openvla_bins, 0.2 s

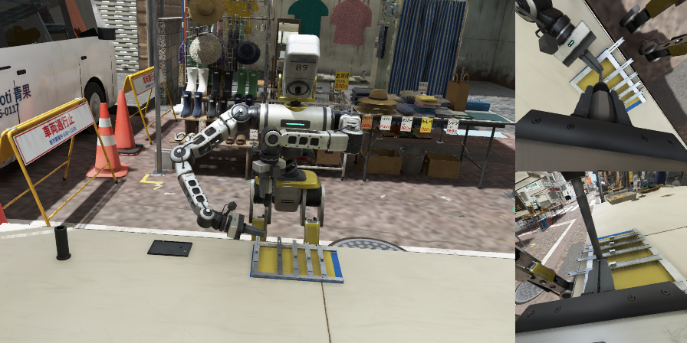R 13 225 1601, 96 28 8, -2 35 -94, 1. L 34 77 1545, -6 93 35, 83 -15 54, 30. Base. Camera 1608, 5 -94 -34

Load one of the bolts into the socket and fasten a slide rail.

128 128 128 128 128 128 0 128 128 128 130 99 117 0 128 128 128
